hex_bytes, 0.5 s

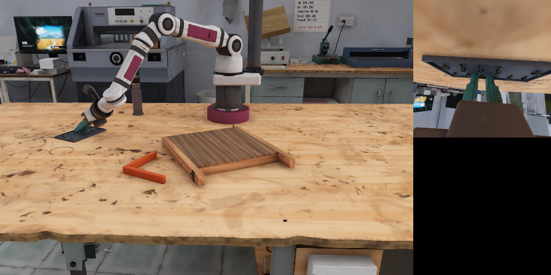R -452 368 1167, -67 57 46, -57 0 -82, 12. Camera 384, 0 33 94, 100 1 0

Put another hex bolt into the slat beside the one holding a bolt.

7F87FE7F7800800800ECF
